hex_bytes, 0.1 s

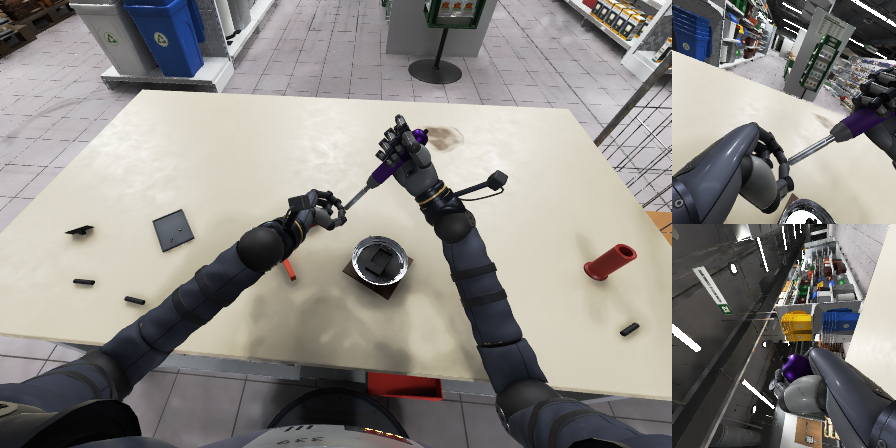R 87 282 421, -70 -71 -3, -9 5 99, 0, tips 34 60 105, 20 36 72, 5 35 71, -9 32 64, -22 31 61. L 19 475 394, 82 51 24, 26 3 -97, 0, tips 18 -40 106, 19 -53 107, 6 -45 64, -11 -42 57, -22 -41 52. Base. Camera 1360, 0 80 61, 100 0 0

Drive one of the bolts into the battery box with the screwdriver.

800800800800800800FFF8008008008008008008008008008008008008008008008047FE7FB7498157D9FFF800800800800800800800800800800800800800800800800800800
